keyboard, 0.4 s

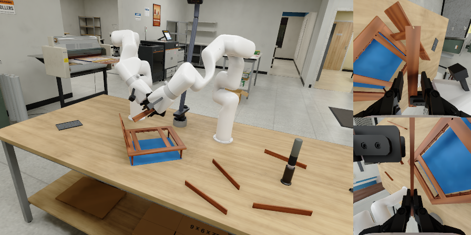R -111 389 1080, 64 71 -29, -64 71 30, 4. L -112 377 984, -64 71 30, -64 -71 29, 36. Camera 646, 2 38 92, 100 -5 0

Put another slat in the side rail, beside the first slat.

R> x4 L> a6 f8 w3
